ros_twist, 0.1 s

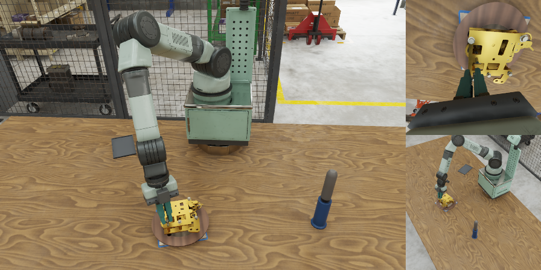R 498 -132 76, 21 12 -97, -50 86 0, 11. Camera 1105 63 806, -82 -10 -57, -10 99 -3

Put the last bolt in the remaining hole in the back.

twist: {linear: {x: 0.003, y: -0.003, z: -0.005}, angular: {x: 0.00, y: 0.00, z: 0.00}}
gripper: {position: 0.000}
